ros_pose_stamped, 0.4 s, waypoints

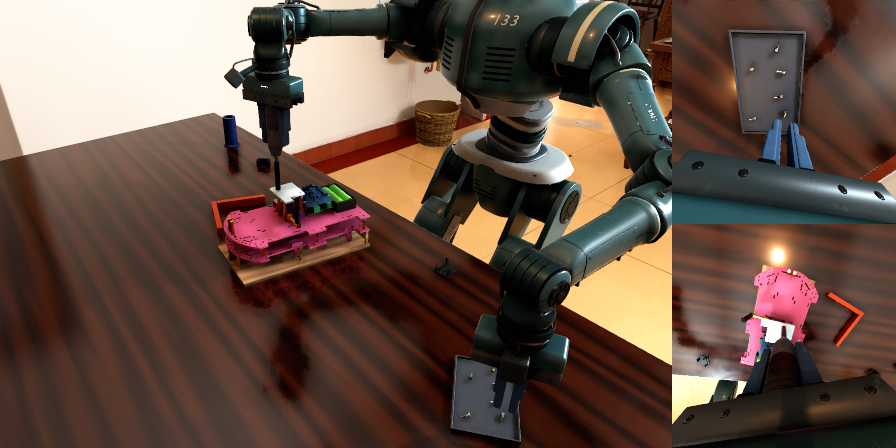R 520 -149 253, 0 0 -100, 34 -94 0, 31. L 534 440 50, 0 0 -100, -43 90 0, 10. Base. Camera 1031 685 634, -53 -67 -51, -78 62 0
right_pose: {position: {x: 0.5200, y: -0.1486, z: 0.2526}, orientation: {x: -0.985, y: -0.174, z: -0.002, w: 0.002}}
right_gripper: {position: 0.0314}
left_pose: {position: {x: 0.5336, y: 0.4398, z: 0.0501}, orientation: {x: 0.222, y: -0.975, z: 0.000, w: 0.001}}
left_gripper: {position: 0.0098}
base: {forward: 0.0000, left: 0.0000, turn_left: 0.000}

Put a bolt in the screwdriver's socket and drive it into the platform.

right_pose: {position: {x: 0.5199, y: -0.1486, z: 0.2476}, orientation: {x: -0.985, y: -0.174, z: -0.003, w: 0.001}}
right_gripper: {position: 0.0002}
left_pose: {position: {x: 0.5336, y: 0.4398, z: 0.0505}, orientation: {x: 0.222, y: -0.975, z: 0.000, w: 0.000}}
left_gripper: {position: 0.0099}
base: {forward: -0.0001, left: -0.0002, turn_left: 0.000}
